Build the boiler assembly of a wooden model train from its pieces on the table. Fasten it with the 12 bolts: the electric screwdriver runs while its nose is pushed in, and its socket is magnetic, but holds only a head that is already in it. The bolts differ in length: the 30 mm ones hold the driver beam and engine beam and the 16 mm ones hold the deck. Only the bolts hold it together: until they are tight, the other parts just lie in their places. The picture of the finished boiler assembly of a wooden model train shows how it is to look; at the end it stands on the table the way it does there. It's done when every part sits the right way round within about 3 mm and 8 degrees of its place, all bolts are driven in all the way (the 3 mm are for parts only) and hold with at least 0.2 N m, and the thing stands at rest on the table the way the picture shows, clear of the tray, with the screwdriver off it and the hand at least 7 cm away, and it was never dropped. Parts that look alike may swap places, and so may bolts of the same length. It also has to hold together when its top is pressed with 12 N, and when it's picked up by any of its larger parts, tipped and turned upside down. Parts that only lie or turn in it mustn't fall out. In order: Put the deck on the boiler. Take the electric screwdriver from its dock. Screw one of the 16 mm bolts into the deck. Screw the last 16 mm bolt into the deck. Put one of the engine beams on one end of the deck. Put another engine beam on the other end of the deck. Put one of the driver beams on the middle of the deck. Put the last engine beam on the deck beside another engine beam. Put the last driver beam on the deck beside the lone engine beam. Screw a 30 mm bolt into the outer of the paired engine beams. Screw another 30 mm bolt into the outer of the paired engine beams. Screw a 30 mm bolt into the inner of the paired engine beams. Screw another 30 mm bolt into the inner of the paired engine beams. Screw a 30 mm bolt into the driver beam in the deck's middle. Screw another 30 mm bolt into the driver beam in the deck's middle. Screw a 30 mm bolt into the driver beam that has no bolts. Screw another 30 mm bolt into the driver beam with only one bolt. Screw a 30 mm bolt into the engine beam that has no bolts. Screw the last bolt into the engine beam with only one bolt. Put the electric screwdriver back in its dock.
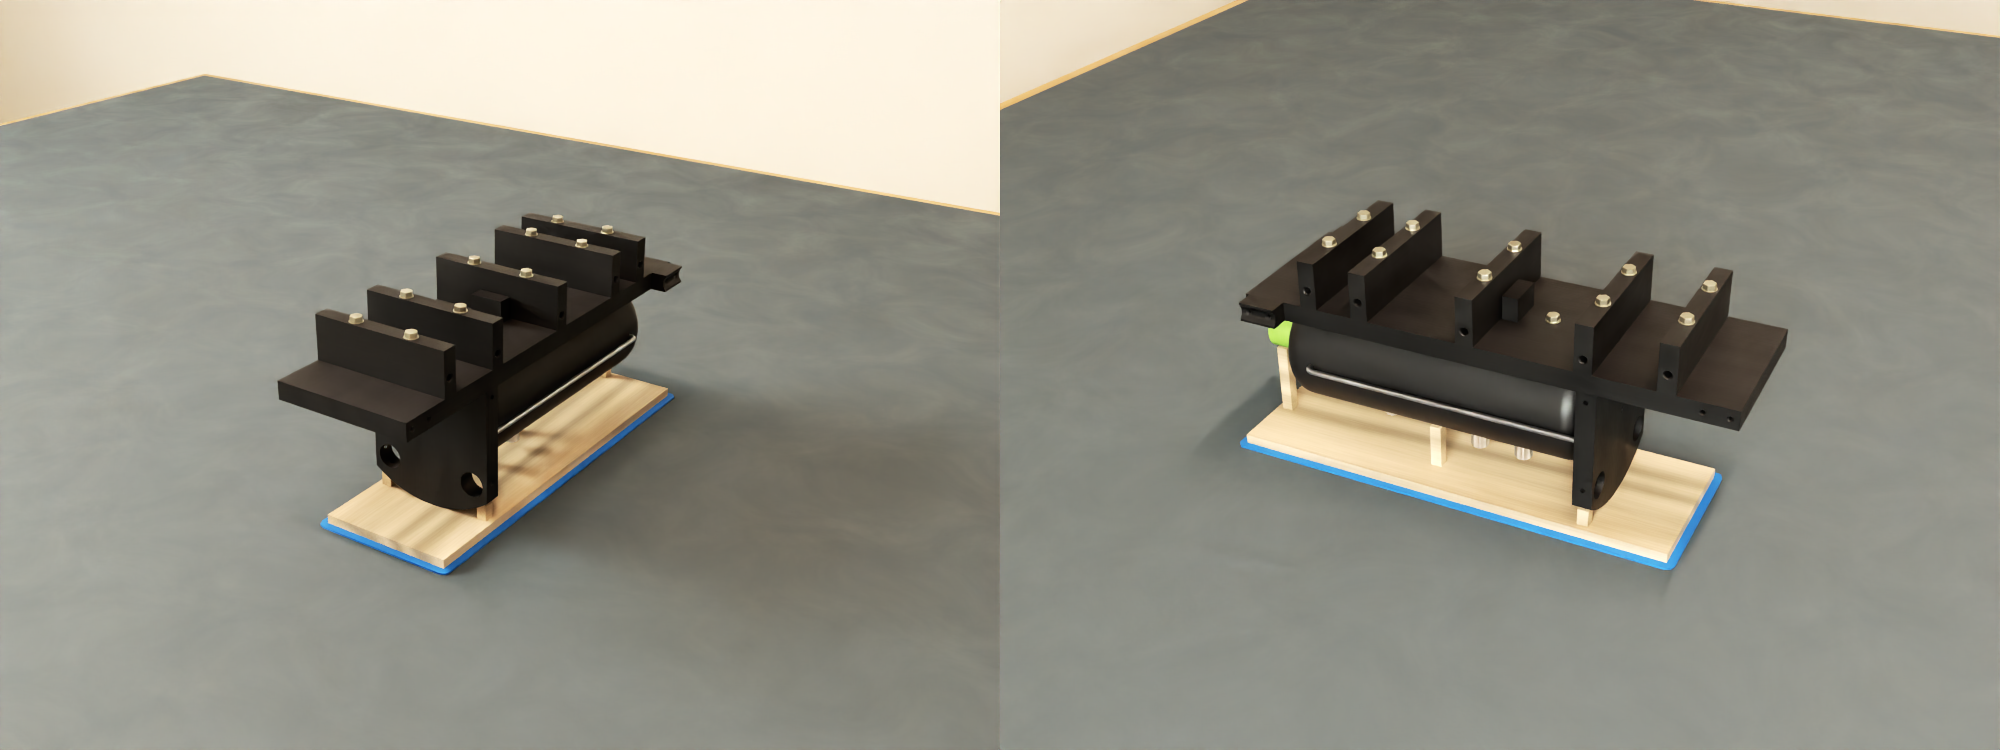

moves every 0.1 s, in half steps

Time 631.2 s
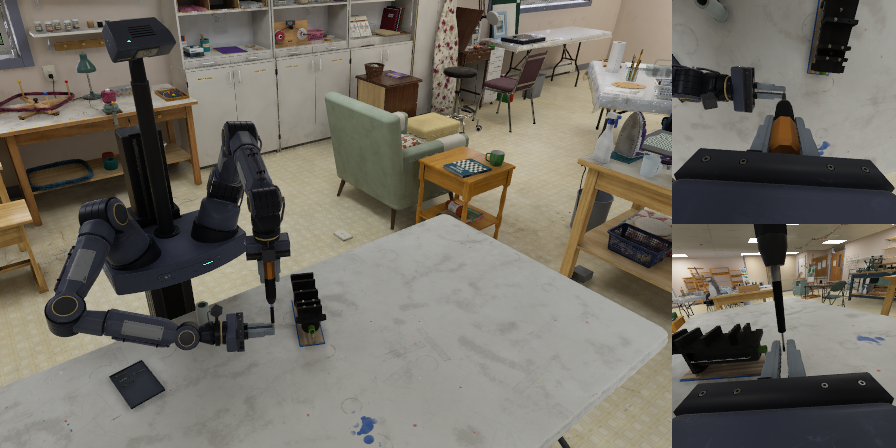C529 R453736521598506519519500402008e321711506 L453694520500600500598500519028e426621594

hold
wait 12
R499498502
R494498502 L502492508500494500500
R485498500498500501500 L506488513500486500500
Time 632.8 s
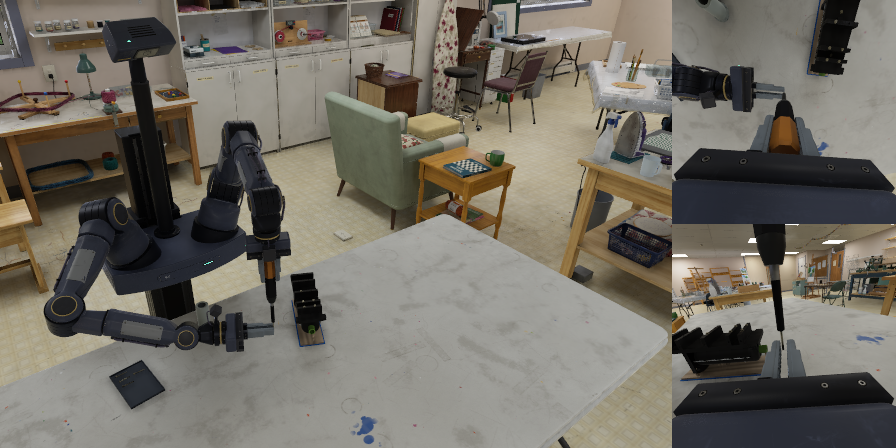C529 R453736521598506519519500402008e320711506 L453693521500600500598500520028e426620594

R472500497488498503500 L511482526498474501500
R460504497476496505500 L519476538498462501500
R452508499461494509500 L528472554500452500500
R449510498447492511500 L536474567500444500500
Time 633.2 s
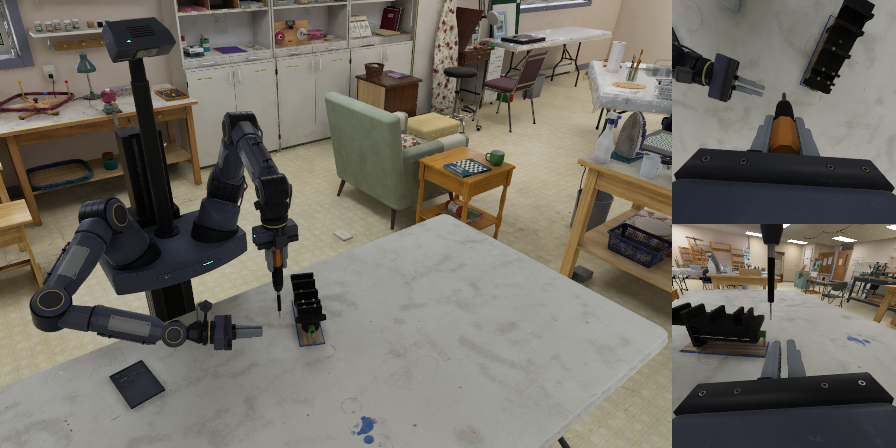C529 R443737520597515519522479405008e313705505 L458689530500600500586500551028e426616600

R448514498437488514500 L540480576500440500500
R448516500433486515500 L539486578501442502500
R446514499433482515500 L539490578502444501500
R446514499434478517500 L539494578502444499500
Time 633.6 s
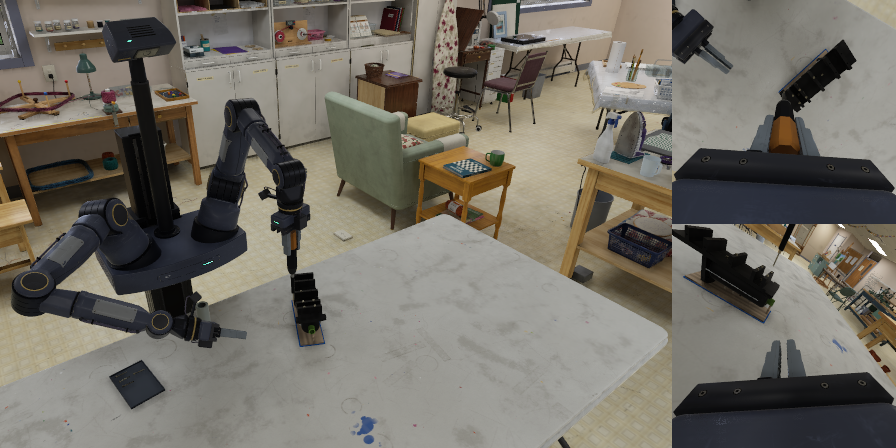C529 R433740519593532518534443425008e307691503 L466686545500600500560500580028e427610611

R447516496436474516500 L537498579500444500500
R445516497436470516500 L538500581500442500500
R445516497438468517500 L535508571500442500500
R445516495440466517500 L532516562500444500500
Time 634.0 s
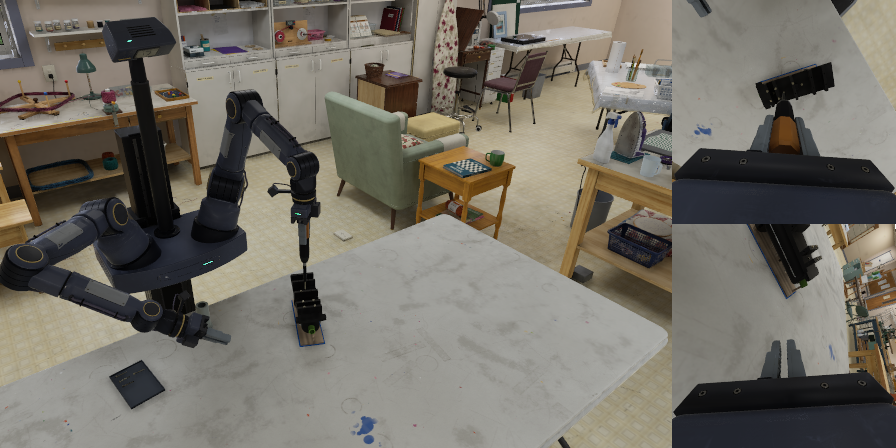C529 R420745517583554517556421475008e306672503 L475688563500600500515500599028e427606620

R445514495442462516500 L524520549500452500500
R445514497445460518500 L516520535502466499500
R445514497445458518500 L508518521502478499500
R443514497447454519500 L503512512500488500500
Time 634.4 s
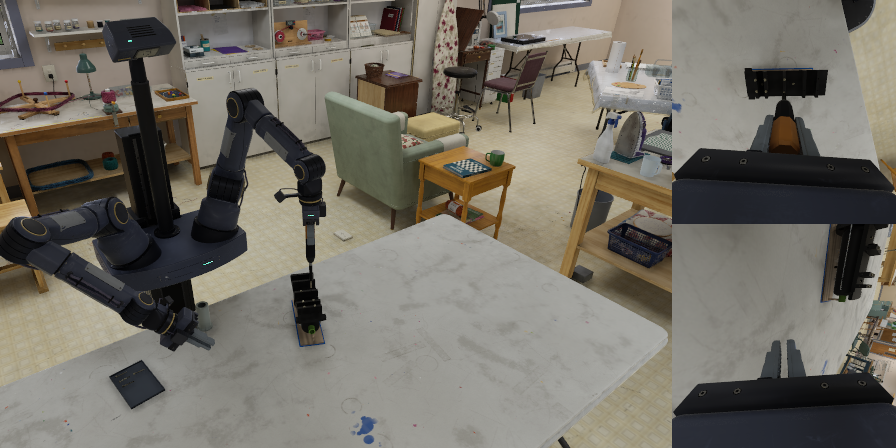C529 R408748516570570514565429528008e309655507 L478693569500600501491499600028e427606622

R444514493452452520500 L500506506
R441514492454450519500
R442516494457448518500 L498498501
R443516496458446520500
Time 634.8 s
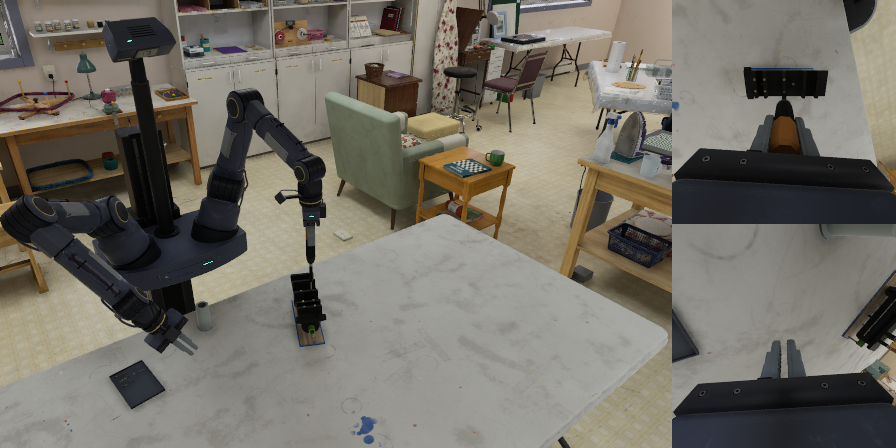C529 R395752514554583511553456572008e314643512 L478694569500600501490499600028e427606622

R445516497462446521500
R443514497465442522500
R443514496467440522500
R443514496469440523500
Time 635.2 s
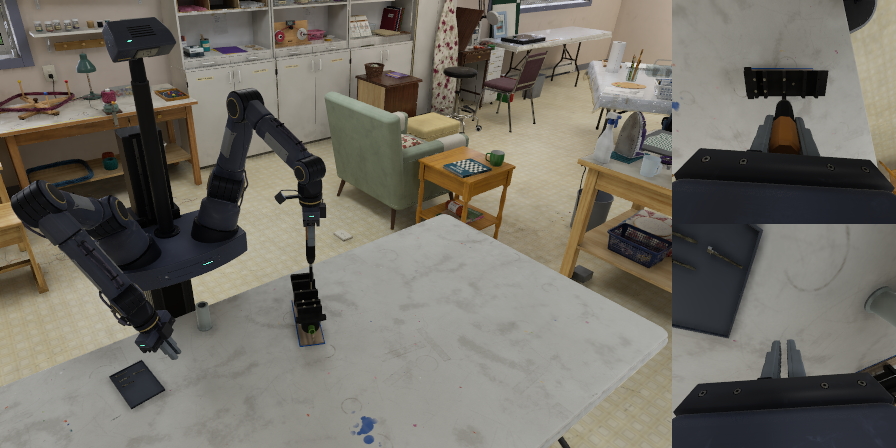C529 R382755513536593508518485597008e319635516 L478694569500600501490499600028e427606622

R441514496474438524500
R441510496477436523500
R441510496480436524500
R443510497484438523500e513496502
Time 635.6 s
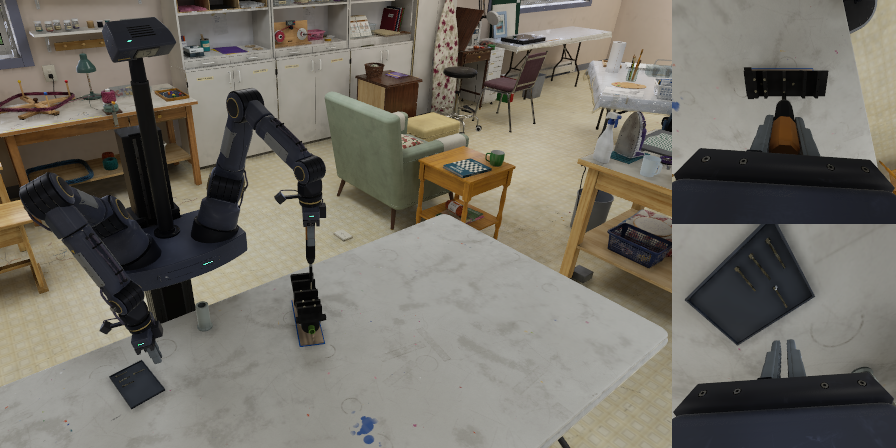C529 R371757512518598504477500597008e324631519 L478694569500600501490499600028e427606622

R447508496488442522500
R449508498490448522500 L499498502
R465506500492460517500
R479502500496476509500
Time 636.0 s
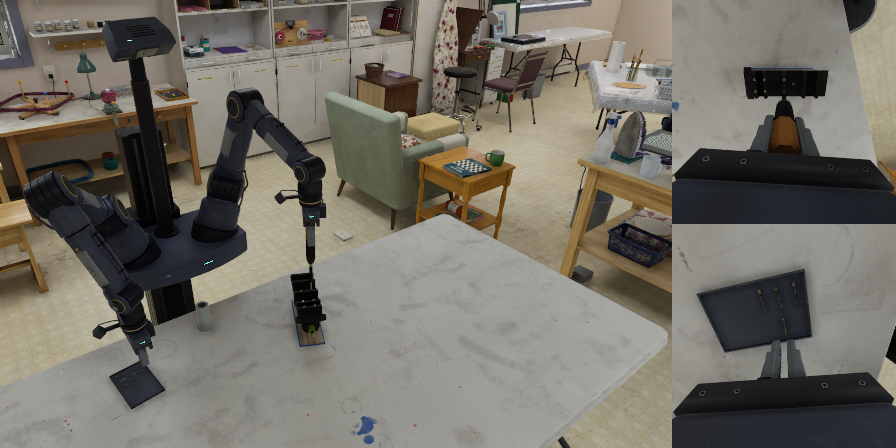C529 R361759511501600500439501579008e326631519 L478694569500600501490499600028e427605622

R487502499499488504500
R494500502
hold
hold
hold
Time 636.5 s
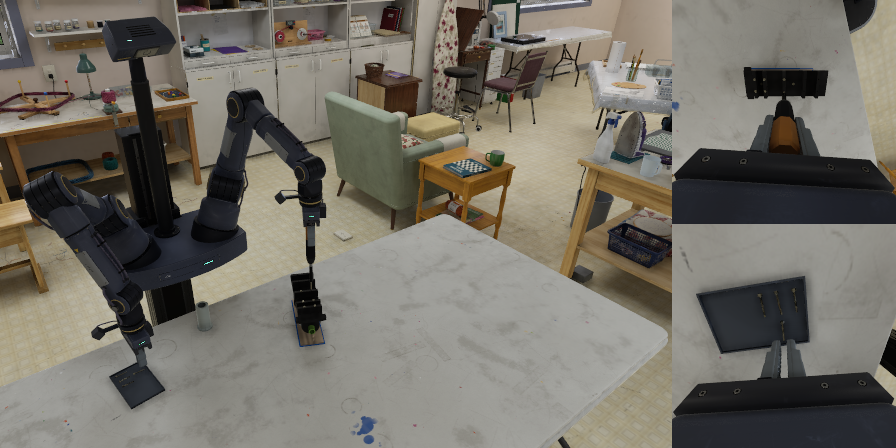C529 R359760511500600500437500578008e326631519 L478694569500600501490499600028e427605622

hold
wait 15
R498502501
R498508501 L499498502
R496516501 L499500502
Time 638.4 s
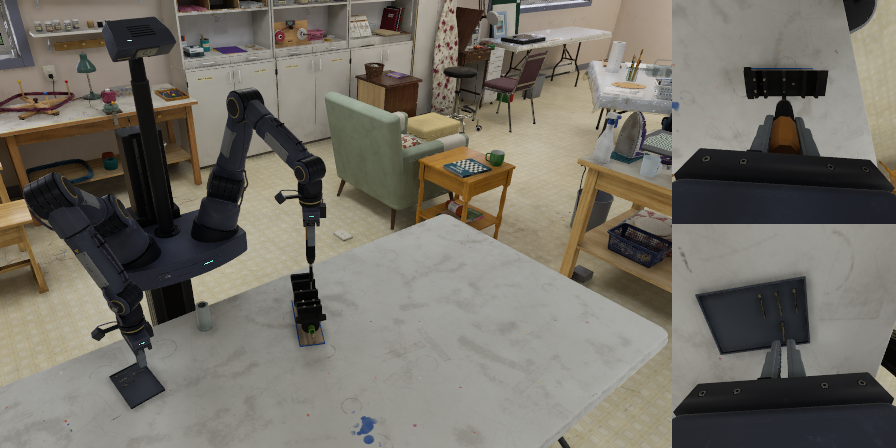C529 R359761511500600500437500578008e326631519 L478694569500600501490499600028e427605622

R496520501
R496518499
R498512499 L499500502
R498508501 L499502502
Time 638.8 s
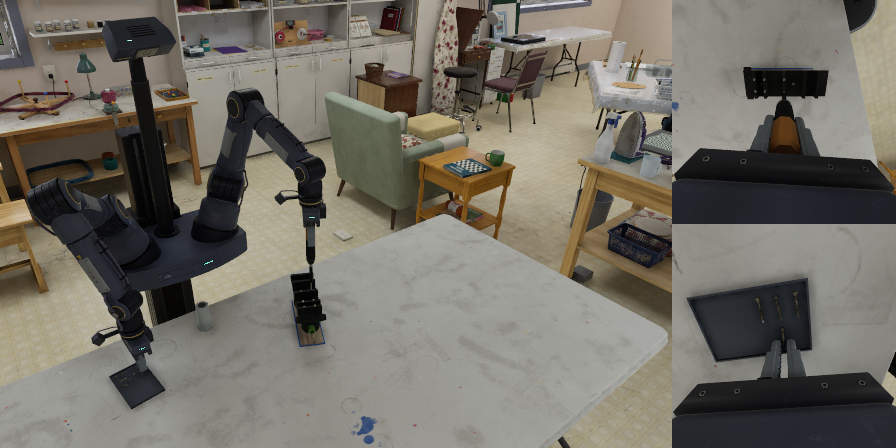C529 R359765510500600500437500578008e328634517 L478695569500600501490499600028e427605622

R501504502 L498502501
R500504500 L498500501
R498504501 L499500502
R498504501 L499502502
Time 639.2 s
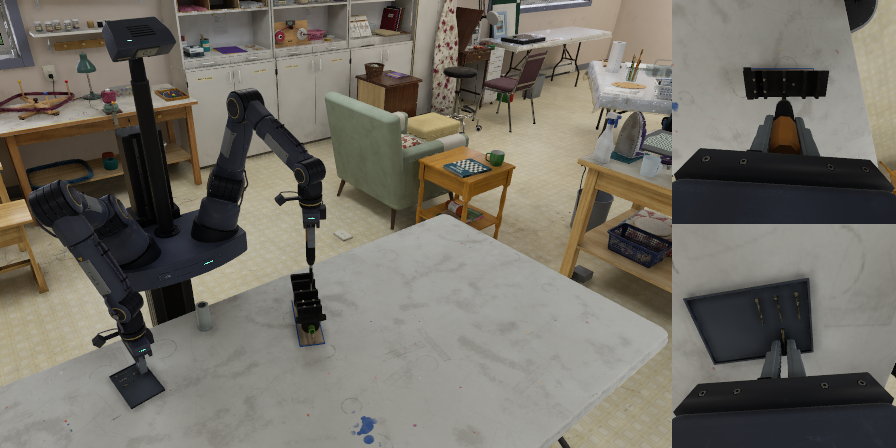C529 R359766510500600500437500578008e329635517 L478695569500600501490499600028e428606621

hold
hold
R499500502
hold
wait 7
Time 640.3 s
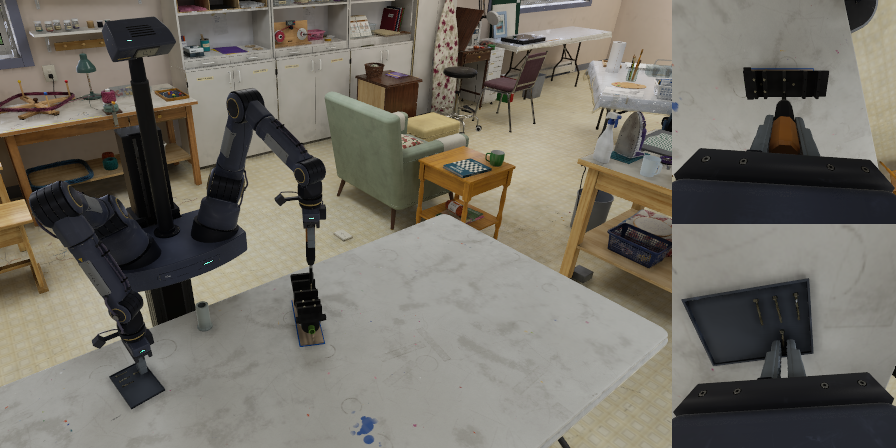C529 R359766510500600500437500578008e329635516 L478695569500600500490500600028e428606621

L497498505
L497494505
L499492504
R501498502500498500500 L499490502
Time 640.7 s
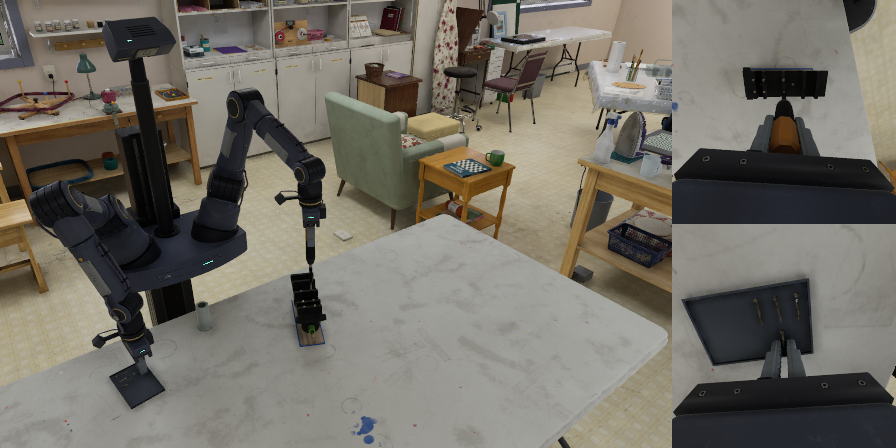C529 R359766510500600500437500577008e329635516 L478695570500600501490499600028e427605622

hold
L500498500
R498500501
L499500502
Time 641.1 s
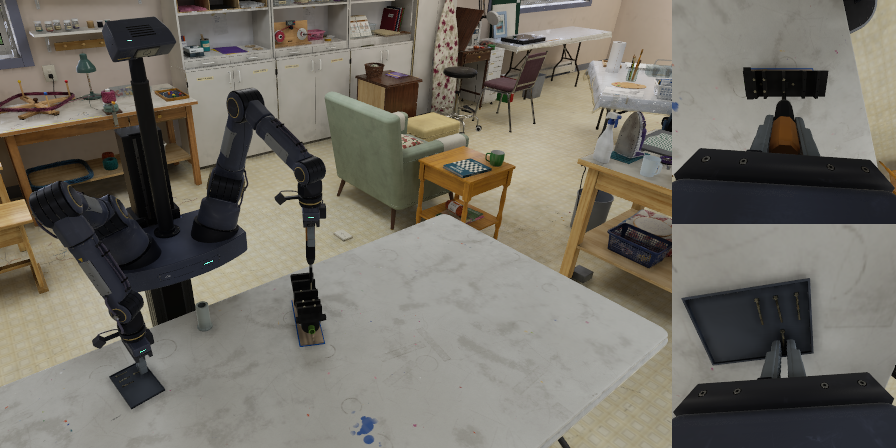C529 R359766510500600500436500577008e329635516 L478695570500600501490499600028e427605622

L499502502
hold
L498502501
hold
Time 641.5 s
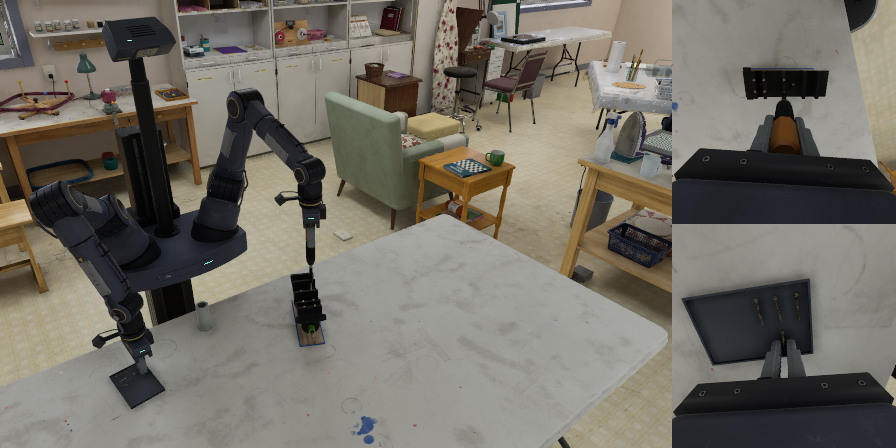C529 R359766510500600500436500577008e329635516 L478695569500600501490499600028e428606622

L499502502
hold
hold
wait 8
L499498502
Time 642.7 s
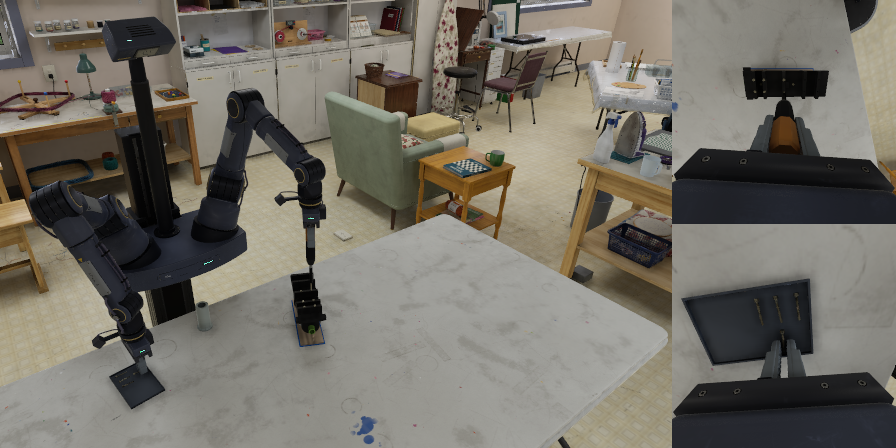C529 R359766510500600500436500577008e329635516 L478695570500600501490499600028e428606622

L499494502
L499492502
L499490502
hold
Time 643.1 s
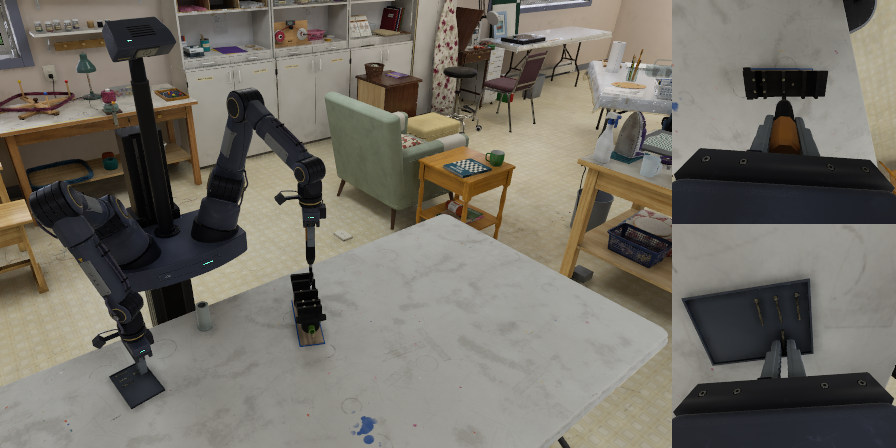C529 R359766510500600500436500577008e329635516 L478694570500600501490499600028e427605622

hold
L498498501
L498500501
L499502502
L501504504
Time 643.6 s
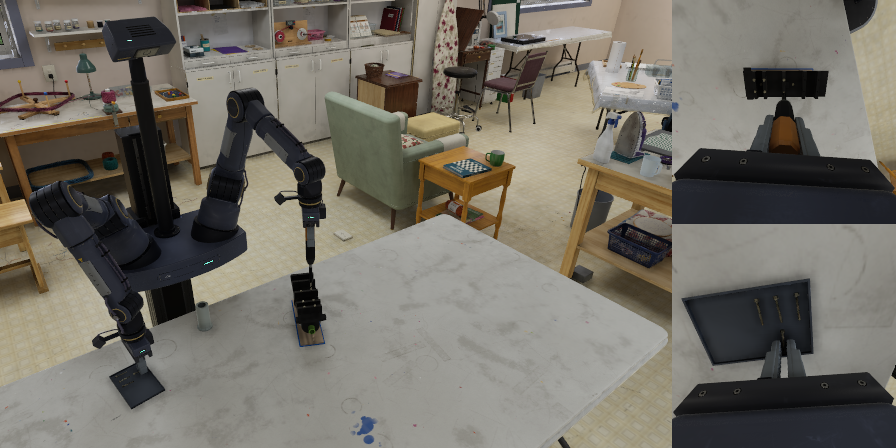C529 R359766510500600500436500577008e329635516 L478695570500600501490499600028e427605622

L501504502
hold
L499502502
hold
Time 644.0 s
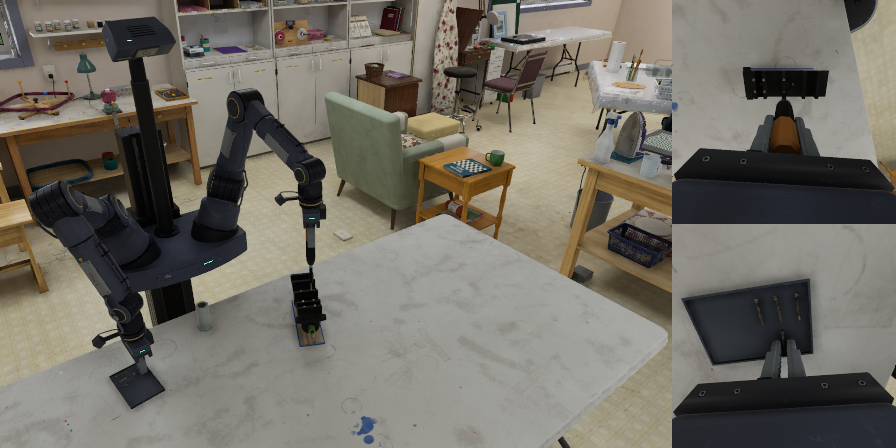C529 R359766510500600500436500577008e329635516 L478695570500600501490499600028e428606622

hold
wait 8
L499500502
L499496502
L499494502
